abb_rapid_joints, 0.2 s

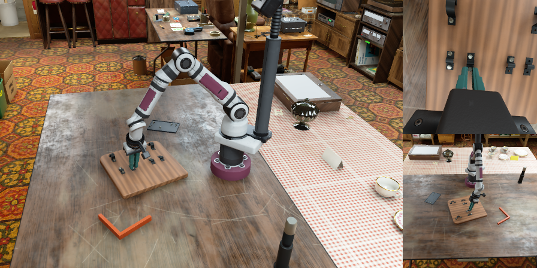R joints 41 39 109 -42 38 94, 257 -312 48, -14 -25 -96, -89 46 1, 8. Camera 1142 506 932, -74 -42 -52, -51 86 3
MoveAbsJ [40.8,39.2,109.3,-41.5,37.5,94.1], vmax, fine, tool0;
g_MoveTo 8.3;

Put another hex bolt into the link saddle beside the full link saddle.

MoveAbsJ [40.9,39.8,109.4,-42.0,36.8,94.9], vmax, fine, tool0;
g_MoveTo 0.3;
